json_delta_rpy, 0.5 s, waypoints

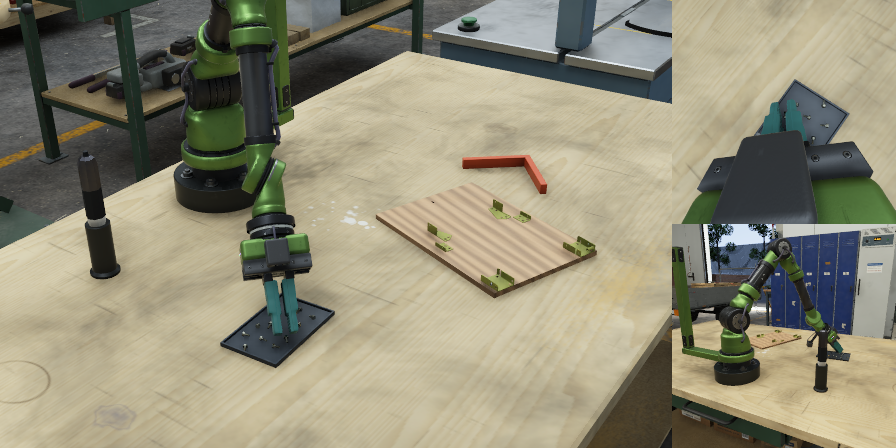R 395 -295 789, 50 -45 -74, -67 -74 0, 11. Camera 1064 -1059 1503, -53 70 -48, 80 59 -2

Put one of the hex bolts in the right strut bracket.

{"arm": {"position": {"x": 1.6, "y": 0.8, "z": -8.9}, "rotation": {"roll": -2.4, "pitch": -2.5, "yaw": 0.5}}}
